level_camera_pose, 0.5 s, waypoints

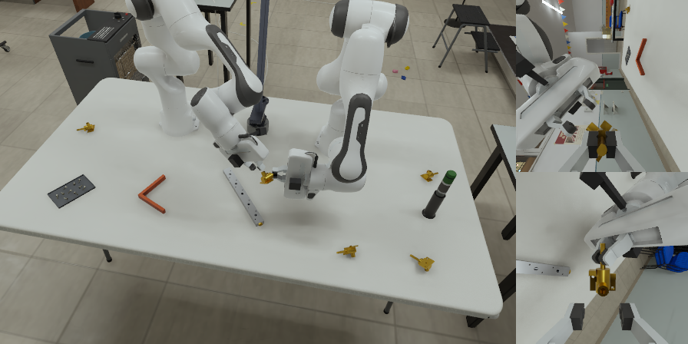R 9 819 817, 60 76 -25, 53 -62 -58, 38. L 74 860 828, -100 -3 7, -3 100 -1, 8. Camera 1075, 1 72 70, 100 -2 0
R502705454560576475553438442038 L518715457400497507497600499008

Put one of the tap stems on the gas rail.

R509713451559576474554439442038 L518715457400497507497600499000
